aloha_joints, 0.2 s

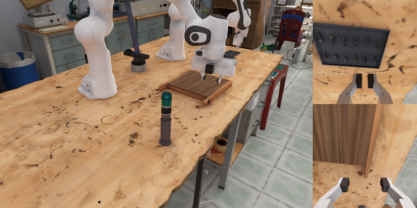R joints 24 19 3 128 2 32 -69, 548 -109 119, 0 3 -100, 100 8 0, 58. L joints -23 25 -21 136 23 22 -63, 400 719 54, 0 0 -100, -1 100 0, 10. Camera 935 -1072 560, -51 70 -50, 80 59 0
[-0.397, 0.431, -0.360, 2.379, 0.409, 0.383, -1.097, 0.13, 0.427, 0.337, 0.044, 2.236, 0.031, 0.559, -1.208, 0.73]

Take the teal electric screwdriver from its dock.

[-0.411, 0.453, -0.342, 2.372, 0.429, 0.364, -1.108, 0.13, 0.332, 0.249, 0.051, 2.308, 0.030, 0.580, -1.426, 0.76]
